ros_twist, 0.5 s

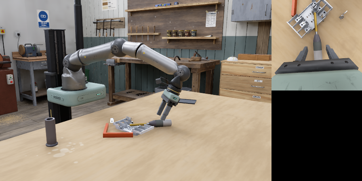R 682 21 61, -29 -31 -90, -74 67 0, 64. Base. Camera 1279 -928 430, -61 76 -22, 78 62 0

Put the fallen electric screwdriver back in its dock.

twist: {linear: {x: -0.001, y: 0.001, z: -0.013}, angular: {x: 0.00, y: 0.00, z: 0.00}}
gripper: {position: 0.064}
cmd_vel: {linear: {x: 0.000, y: 0.000}, angular: {z: 0.000}}
